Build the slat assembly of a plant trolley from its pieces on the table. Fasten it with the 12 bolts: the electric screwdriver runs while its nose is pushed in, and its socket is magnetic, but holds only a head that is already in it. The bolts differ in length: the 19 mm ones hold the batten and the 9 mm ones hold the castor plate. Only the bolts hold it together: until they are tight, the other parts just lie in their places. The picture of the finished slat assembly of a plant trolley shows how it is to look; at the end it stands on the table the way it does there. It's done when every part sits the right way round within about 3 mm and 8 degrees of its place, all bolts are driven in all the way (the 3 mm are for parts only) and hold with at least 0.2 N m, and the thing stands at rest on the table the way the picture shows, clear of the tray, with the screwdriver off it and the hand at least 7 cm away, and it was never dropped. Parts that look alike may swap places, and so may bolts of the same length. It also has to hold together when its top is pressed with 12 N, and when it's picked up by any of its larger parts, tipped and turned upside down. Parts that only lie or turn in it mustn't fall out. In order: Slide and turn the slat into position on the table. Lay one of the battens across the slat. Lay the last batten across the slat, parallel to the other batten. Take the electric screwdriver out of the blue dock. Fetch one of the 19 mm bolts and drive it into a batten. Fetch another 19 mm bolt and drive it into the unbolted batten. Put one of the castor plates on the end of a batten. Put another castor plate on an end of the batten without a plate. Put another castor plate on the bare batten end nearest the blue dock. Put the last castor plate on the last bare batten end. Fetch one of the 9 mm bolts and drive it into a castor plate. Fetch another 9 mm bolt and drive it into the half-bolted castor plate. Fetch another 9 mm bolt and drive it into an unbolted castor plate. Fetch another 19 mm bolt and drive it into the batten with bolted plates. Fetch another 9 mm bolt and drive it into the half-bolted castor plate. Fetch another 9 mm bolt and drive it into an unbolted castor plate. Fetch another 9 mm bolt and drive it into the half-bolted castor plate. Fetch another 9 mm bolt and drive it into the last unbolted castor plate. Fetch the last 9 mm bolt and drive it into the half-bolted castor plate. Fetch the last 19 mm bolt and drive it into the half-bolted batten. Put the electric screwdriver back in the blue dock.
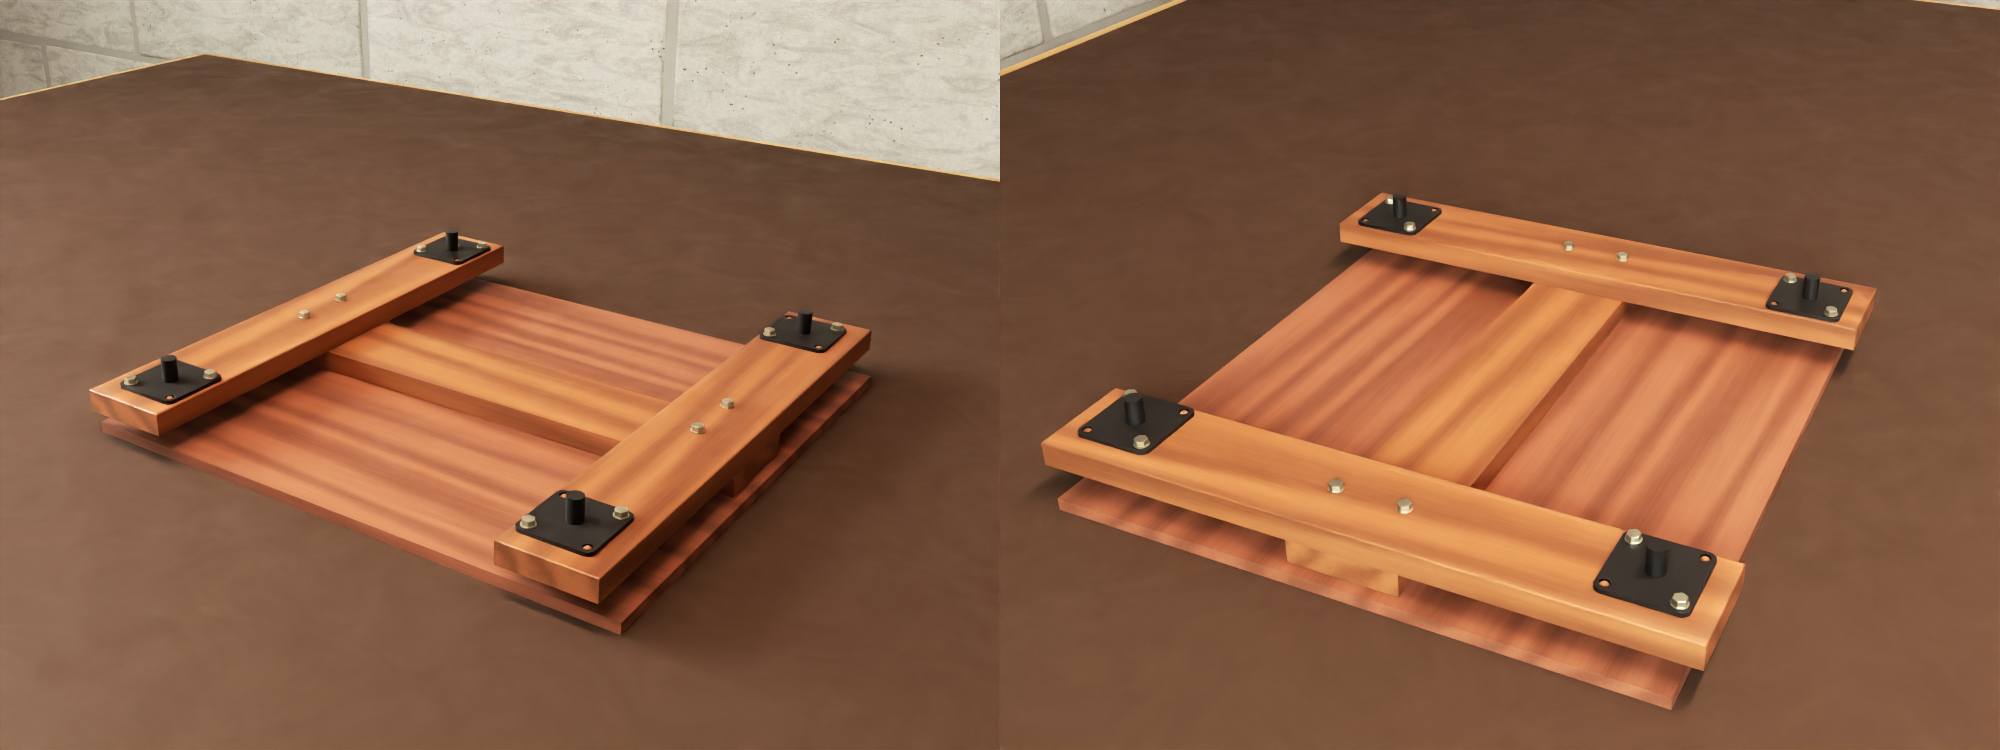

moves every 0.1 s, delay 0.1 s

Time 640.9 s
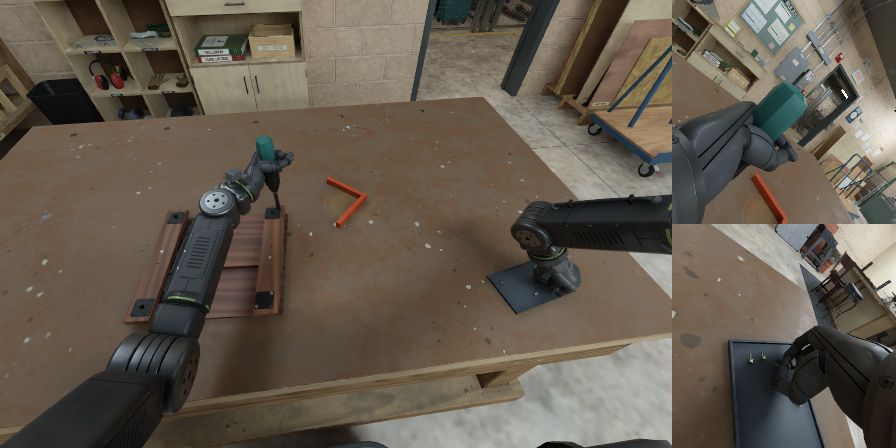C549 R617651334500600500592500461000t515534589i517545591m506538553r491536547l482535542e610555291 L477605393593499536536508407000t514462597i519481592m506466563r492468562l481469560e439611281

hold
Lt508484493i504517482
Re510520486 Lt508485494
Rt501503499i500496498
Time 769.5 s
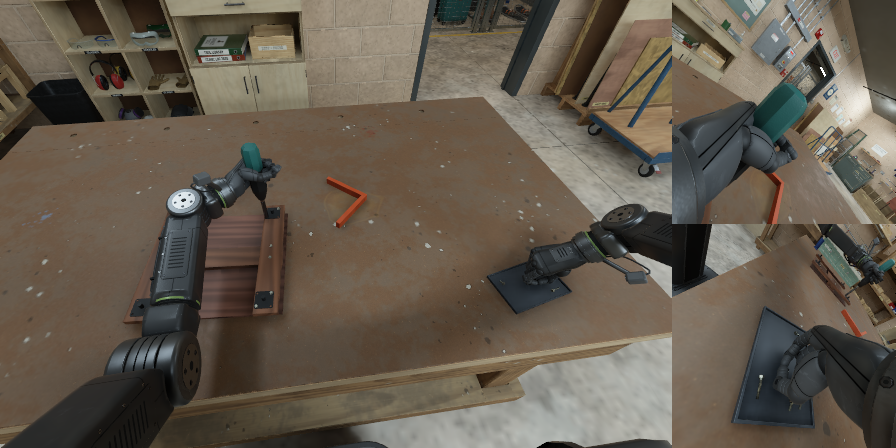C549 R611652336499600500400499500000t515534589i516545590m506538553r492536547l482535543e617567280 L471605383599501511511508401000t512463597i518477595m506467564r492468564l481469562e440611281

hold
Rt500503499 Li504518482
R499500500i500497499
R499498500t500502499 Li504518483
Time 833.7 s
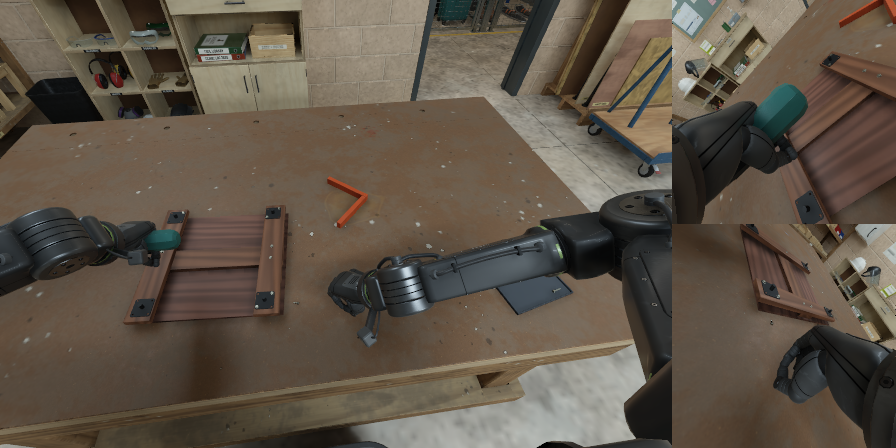C549 R505643318501600499424501565000t515535590i516543591m506537556r492535550l482534545e594571304 L417620334501600501502501400000t512463596i518477594m506467564r492468564l481469562e373560250

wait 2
Li503517485
R500499499500502500500i500499500m500500501r500499501l500500501
R497500500500505501500t500499499i500502500m500500502r500500502
R493500501500510501500t500494500i499506501m500501503l500500503 Li504519481
R488501502500515501500t500493500i499508500m500500504r500498503 L501497499500500500500t510482493
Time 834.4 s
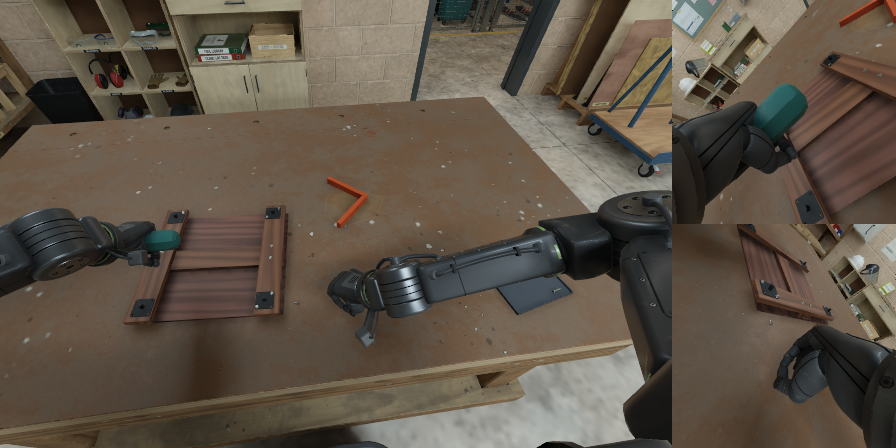C549 R505643318501600499426501567000t515534590i516544591m506537557r492535551l482534546e593571304 L417620334501600501502501400000t511463596i518476596m506467564r492468564l481469562e373560250

R485501504501520500500i499506501m500501503r500498503
R482502505501523500500r500498503l500500501e471518509 Li504517484
R480502506501525500500m500500502r500500502l500500501 L501498499t510481492
R479503505501526500500
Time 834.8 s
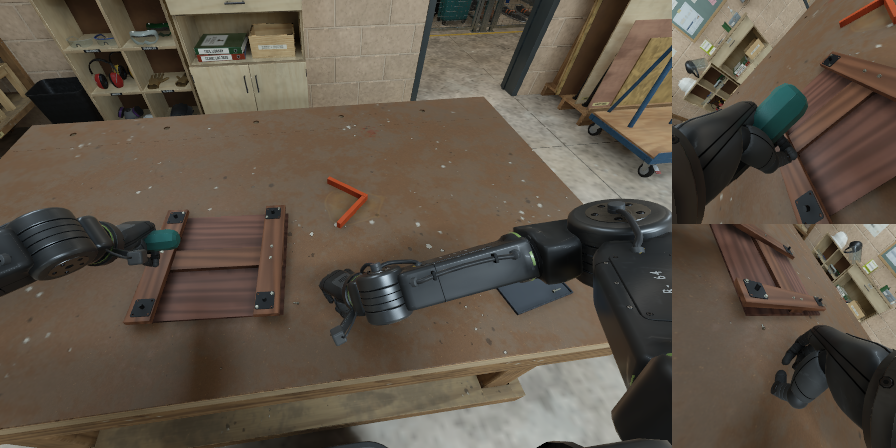C549 R500643320500600499442501581004t515528590i515551592m506538561r492533554l482534548e588576306 L417620334501600501502501400000t511463597i518478594m506467564r492468564l481469562e373560250

R479503505501527500500r500501501l500499502e462516509
R479502505501527500500e458507512
R479502504500526501500e451488519
R479502505500526501500e441467525
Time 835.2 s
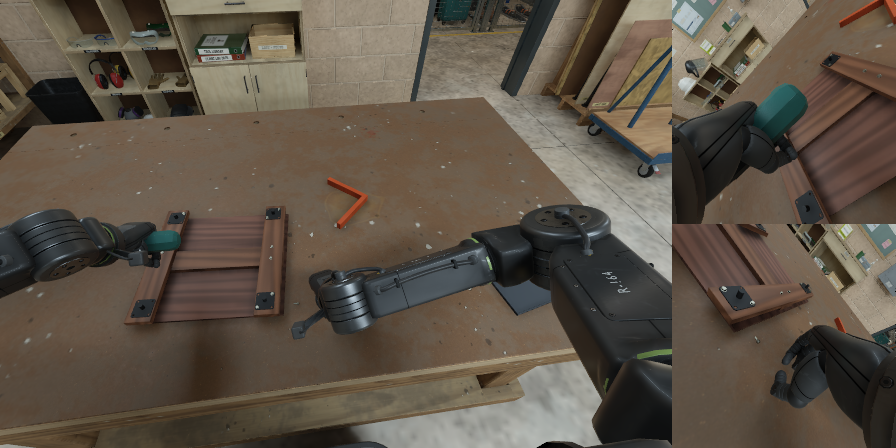C549 R493645322500600499468501595004t515527590i515551592m506537562r492534555l482533550e576582309 L417621334502600501502501400000t511463597i518477594m506467564r492468564l481469562e373560250

R480502505501525500500e434454524
R482502506501524500500e434453518 Lt510481491
R485501506501522499500e443462510 Li504517484
R489500504501517500500e457474504 Li503517485
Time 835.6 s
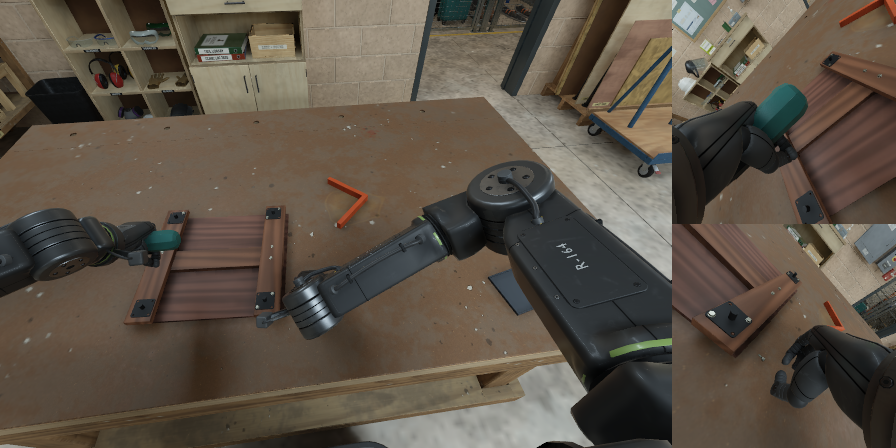C549 R487646323499600499494501600004t515527590i515551592m506537562r492534556l482533550e558571316 L417621334502600501502501400000t512463597i518478594m506467564r492468564l481469562e374560250

R493499503501512500500
Lt510482492i504518483
R499499500500503500500 Li505519481
hold
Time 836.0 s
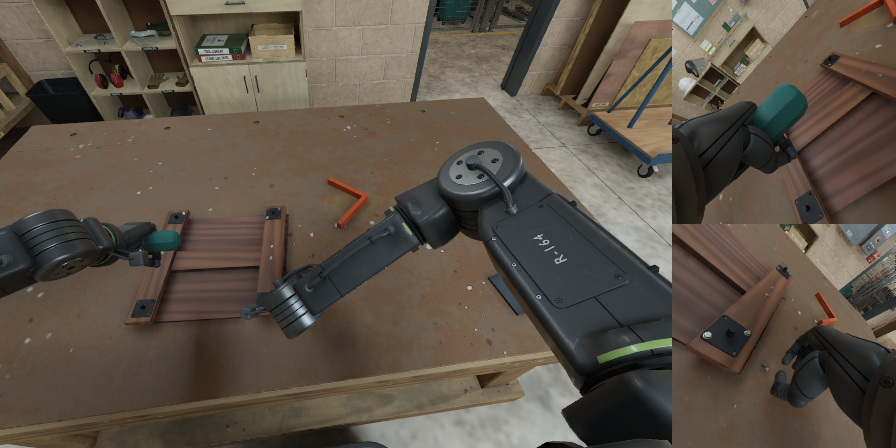C549 R484646325499600500507500600004t515528590i515551592m506537562r492534556l482533550e547565318 L418621334502600501502501400000t511463596i518477595m506467564r492468564l481469562e374560250

R501499499 Li504518483
Li503517484
Li503516485
Li504517483
Li504518483
Li504517484
Li503516485
Li504517483
hold
Li504517484
Li503516486
hold
Li504517484
Li504519482
hold
hold
hold
hold
hold
Li504518483
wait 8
Li504517484
hold
hold
hold
hold
hold
hold
R500500499e496498500
R497503500500503500500
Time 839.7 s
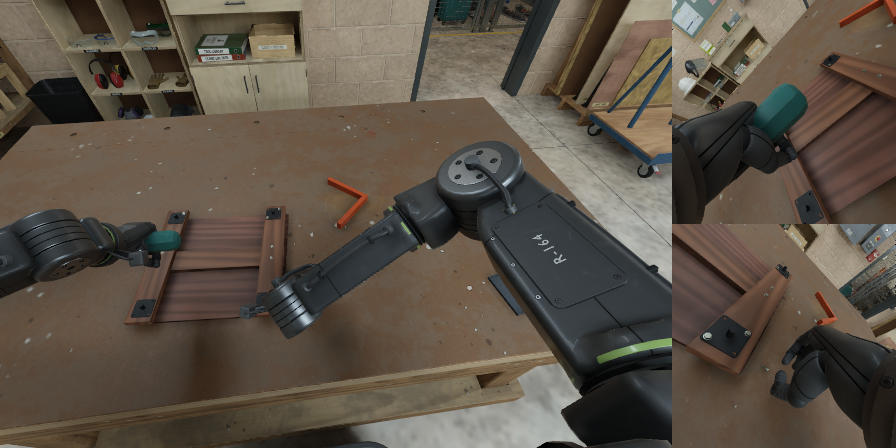C549 R484646325500600500507500600004t515528590i515551592m506537562r492534556l482533550e546565317 L418621334502600501502501400000t512463596i518478594m506467564r492468564l481469562e374560250

R493507500500505500500e484502498
R491511500500506500500
R492513499500505500500
R495513499 Li503517485
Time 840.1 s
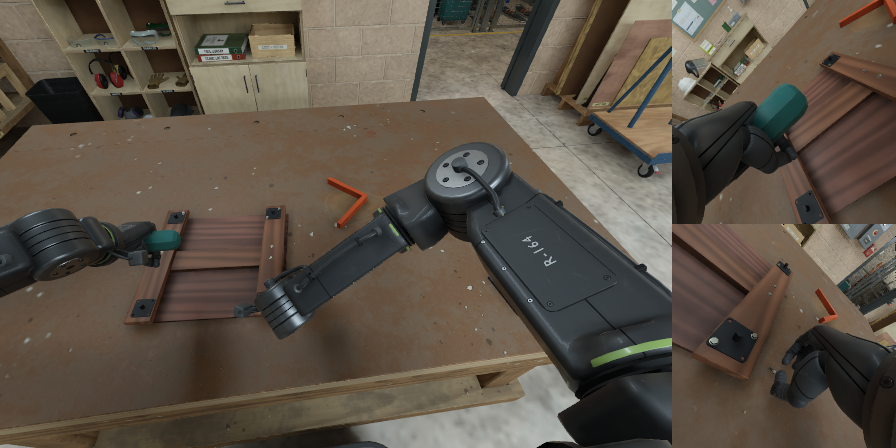C549 R482649325500600500512500599004t515528590i515551592m506537562r492534556l482533550e543565317 L418621334502600501502501400000t512463596i518478594m506467564r492468564l481469562e374560250

R498511499
R499508499e494504498
Li505519481
Lt510482493
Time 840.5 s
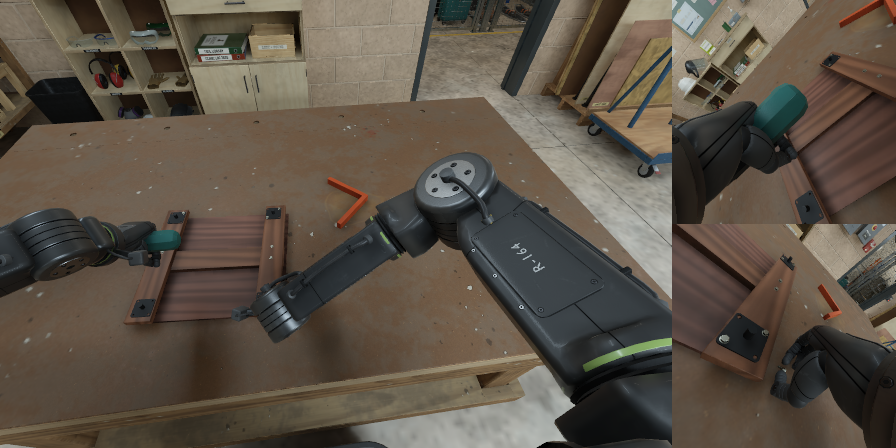C549 R481652325500600500514500599004t515528590i515551592m506537562r492534556l482533550e540568316 L418621334502600501502501400000t511463596i518476596m506467564r492468564l481469562e374560250

R501500499
Li504517484
R501500499500501500500 Li503517485
Lt510481492
Li504518483
Li504519481
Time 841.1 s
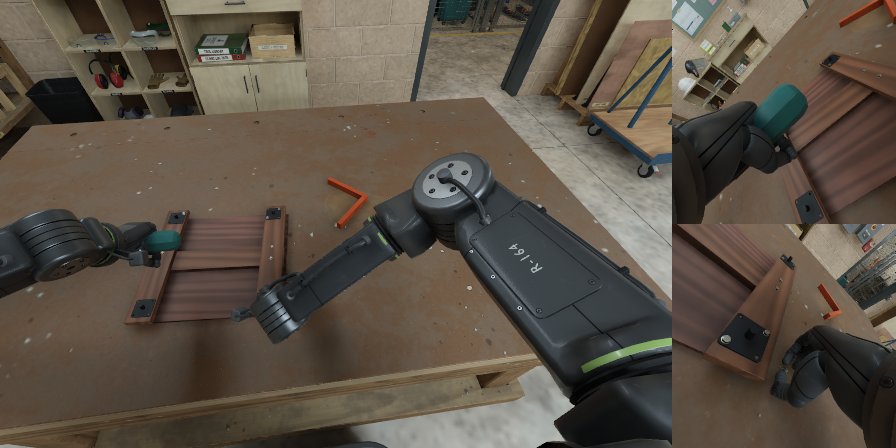C549 R480653325500600500515500599004t515528590i515551592m506537562r492534556l482533550e540568316 L418621334502600501502501400000t511463597i518476595m506467564r492468564l481469562e374560250

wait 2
Li504517484
Lt510481491
hold
Rt500501500i500499500
Ri500498499
Rt501504498i501496498m500500498r500500498l500500498 Lt510482492
Rt501505498i501495498m500500497l501500498
Ri501496498r500500497
Rt500503499i500497499m500500497l501500498
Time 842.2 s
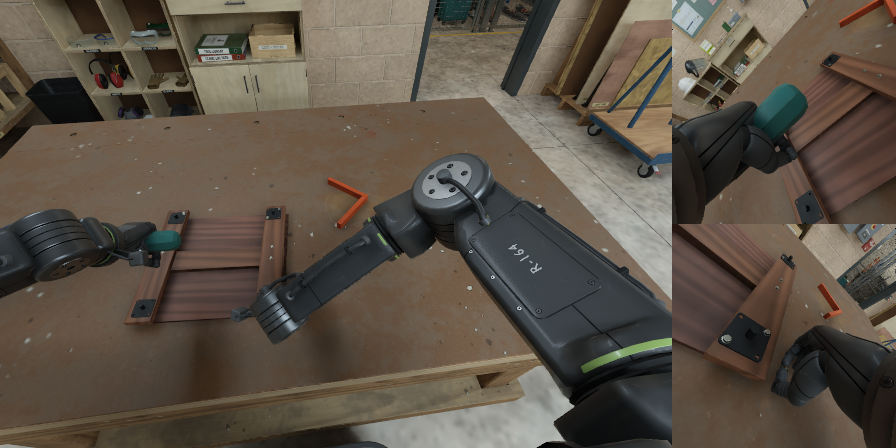C549 R480653325500600500515500599000t515531589i516547590m506537560r492534554l482533549e540568316 L418621334502600501502501400000t512463596i518478594m506467564r492468564l481469562e374560250

Rt500503500i500498500m500500497r500500498
Ri500498500r500500498l500500498
R501500499t500503500i500498500m500500497r500500498l500500498
Ri500497499r500500498 Li503516485
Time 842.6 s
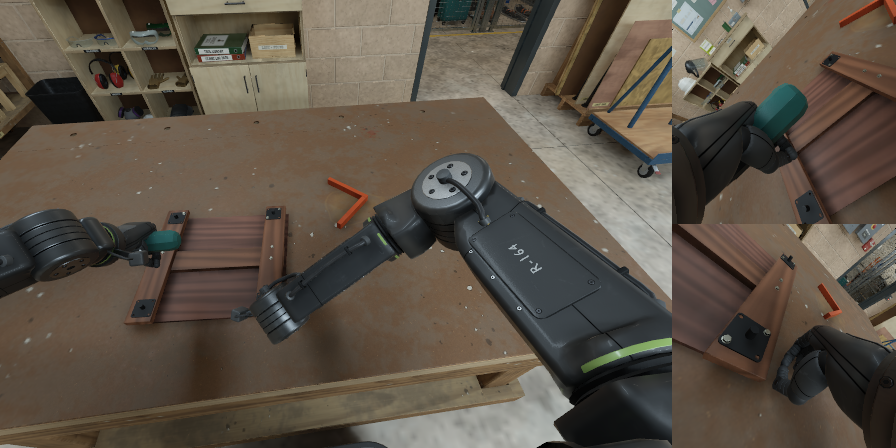C549 R480653325500600500515500599000t515534589i516546590m506537557r492534552l483533547e540568316 L418621334502600501502501400000t512463596i518478594m506467564r492468564l481469562e374560250

R501501499t500501500i500498500m500500498r500500498l500500498
Ri500499500r500501498
Rt499500500m500500501r499501499l500501499 Li504517484
Rt500499500m500500502r499501501l500501501
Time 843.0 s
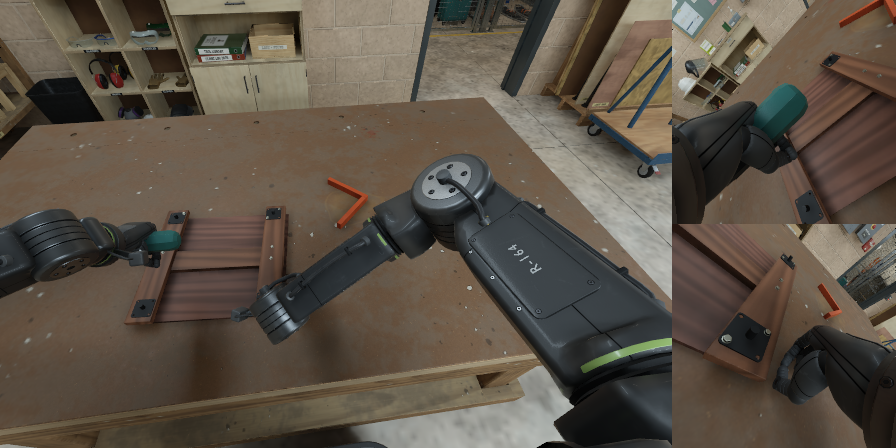C549 R480653325500600500515500599000t515534589i516545590m506537555r492534549l482533545e539568316 L418621334502600501502501400000t512463596i518478594m506467564r492468564l481469562e374560250

Rm500500503r500500502l500500502
Rt500502499i500498499
R502500499t500503499m499500500l501500500
Rr500501499l500500499
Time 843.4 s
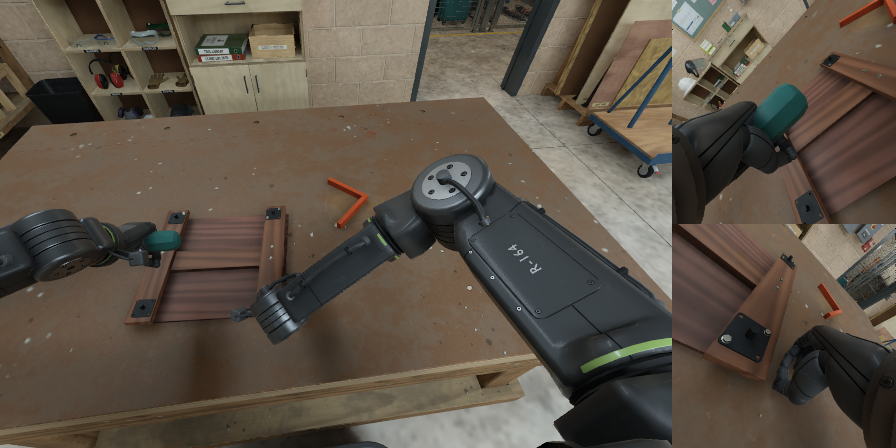C549 R480653325500600500515500599000t515533589i516545590m506537557r492534551l482533546e539568316 L418621334502600501502501400000t512463596i518477594m506467564r492468564l481469562e374560250

Ri500497499
Rt500503499m500500498r500501498l500501499
Ri501496499r500501498l500501498
R501500499t501504498m500500498 Li504517485
Ri501496498m500500498r499501498 Li503516485
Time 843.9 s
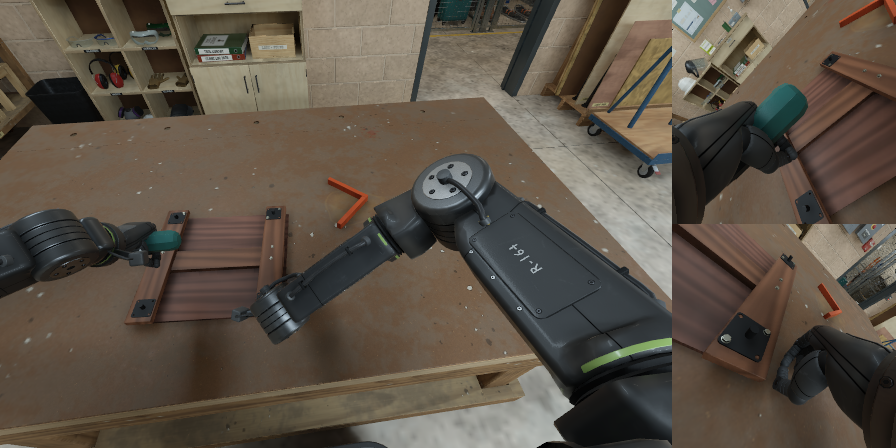C549 R481653325500600500515500599000t515534589i516545590m505537555r492536549l482535544e540568316 L418621334502600501502501400000t512463596i518478594m506467564r492468564l481469562e374560250

Rt500505498m500501498 Li504517484
Li504518482
Rr500500499 Li504518483
R501500499t500504499l500500499 Li504517484
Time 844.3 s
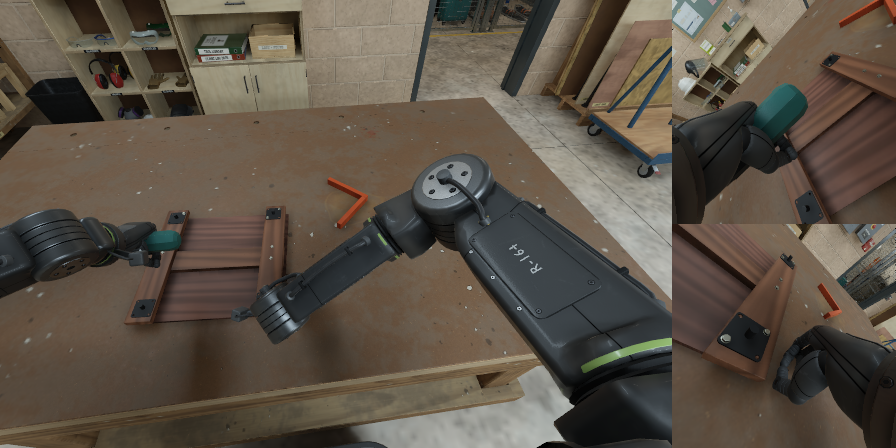C549 R481653325500600500515500599000t515534589i516545591m505538553r491536547l482535543e540568316 L418621334502600501502501400000t512463596i518477595m506467564r492468564l481469562e374560250

R501498499t500503499i500497499
R501497499
R501494499t500502499i500498499m500499501r500500501l501500501
R501492499
R501489499m500499502r500499502e499491502
R500487499l500500501 Le500499502
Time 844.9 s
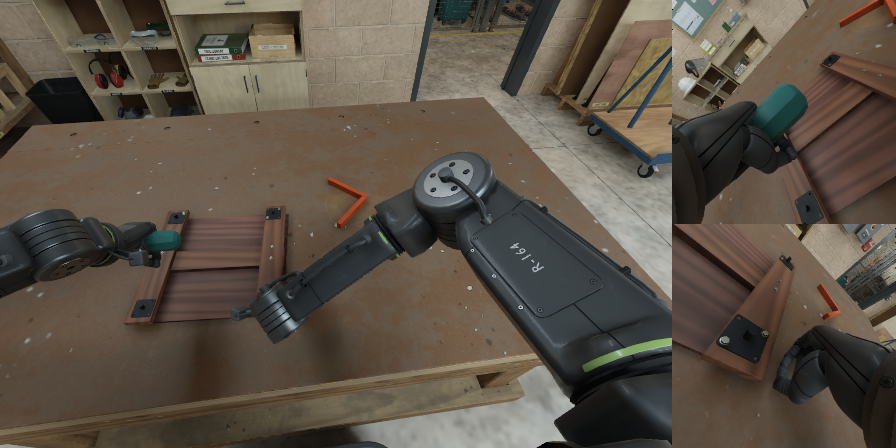C549 R481652325500600500515500599000t515534590i516545591m505537553r491536548l482535543e540567316 L418621334502600501502501400000t512463596i518477594m506467564r492468564l481469562e374560250

R500485498m500500502e497485502
R500486499r500500501l500499501
R501490498
Li503517485
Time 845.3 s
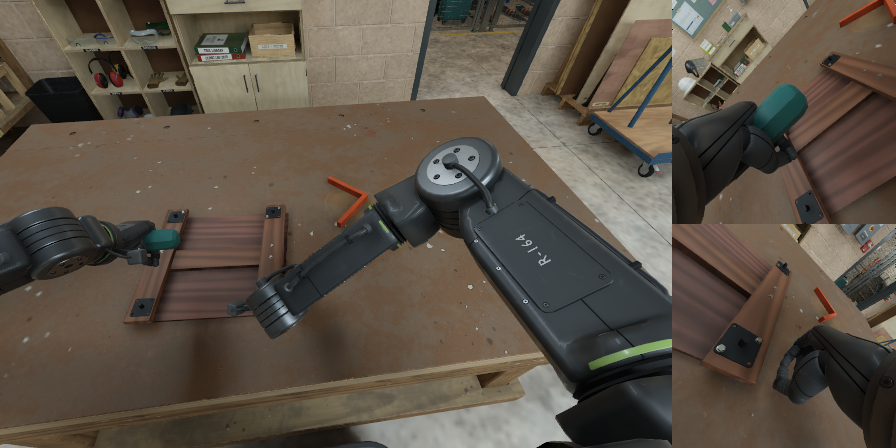C549 R480647325500600500515500599000t515534590i516545591m505537555r492535549l482534544e540562317 L418620334502600501502501400000t512463596i518478594m506467564r492468564l481469562e374559250

hold
Lt510481492
Rl500500501 Li504519481
Rt500501499 Lt510482492
Rm500500501
Rt500502499 Lt510481492i504517484
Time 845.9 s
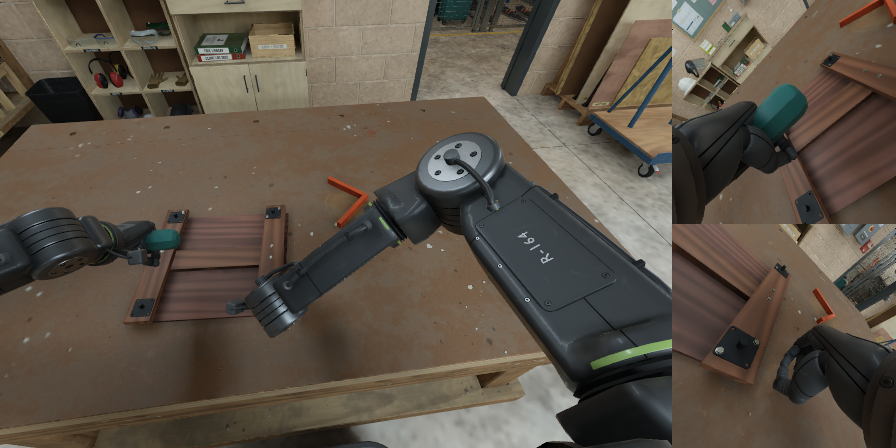C549 R480646325500600500515500599000t515534590i516545591m505537556r492535550l482534545e540561317 L418620334502600501502501400000t511463597i518478594m506467564r492468564l481469562e374559250

R502499499
R503494499500498500500e500491501
R506490499500495500500
R510489498500490500500e508480503
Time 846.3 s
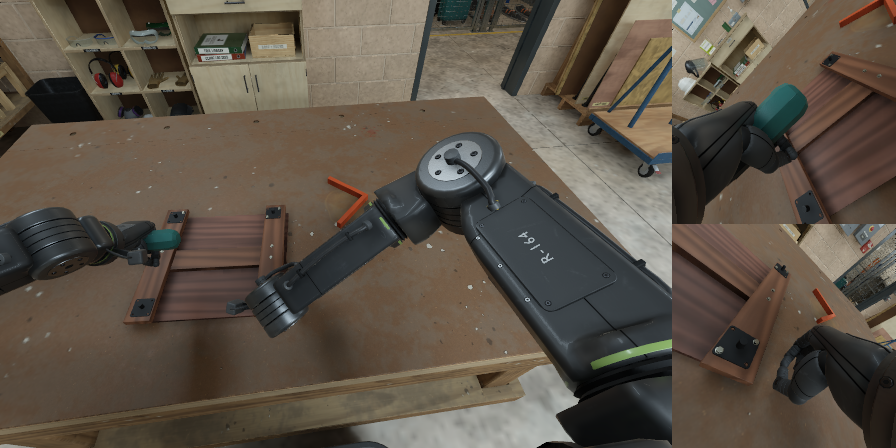C549 R481645325500600500514500599000t515534590i516545591m505537556r492535550l482534546e540561317 L418620334502600501502501400000t511463597i518477595m506467564r492468564l481469562e374559250

R514491496500486500500 Le501501501
R516492495500483500500 Lt510481491
R517492495500482500500
R518495494500481500500
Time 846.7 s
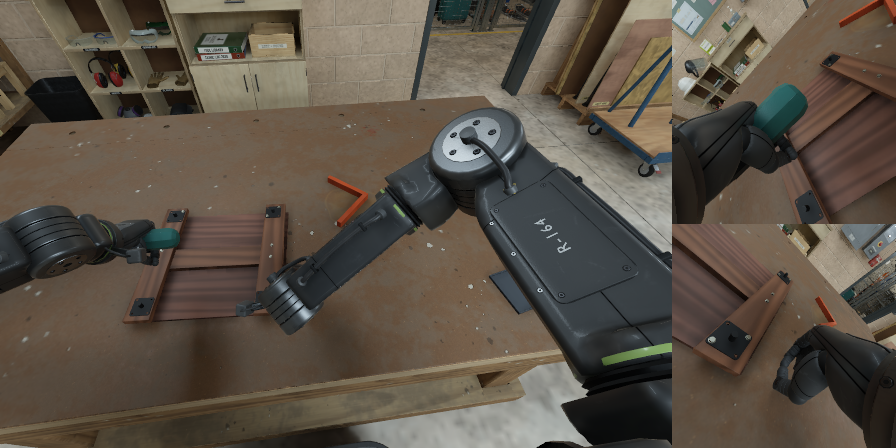C549 R484642324500600500502500600000t515534590i516545591m505537556r492535550l482534546e543554318 L418620334502600501502500400000t511463597i518477594m506467564r492468564l481469562e374559250

R518496495500481500500e530494502 Lt510481492
R518497495500481500500 Li503517485
R518497496500481500500
R518497495500481500500t501502500e533497499
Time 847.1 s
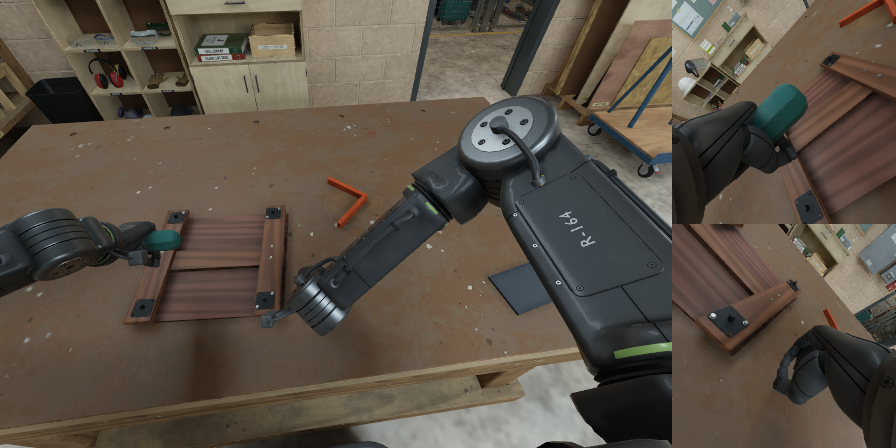C549 R489641323500600500481500598000t515534590i516545591m505537556r492535550l482534546e551552318 L418620334502600500502500400000t511463597i518477594m506467564r492468564l481469562e374560250

R518497495500481500500e537502498 Li504519481e501498502
R519498494500481500500e541507496
R519499495500481500500e542508494 Li504519482
R519501495500481500500e542510492 Li504517484e501499502
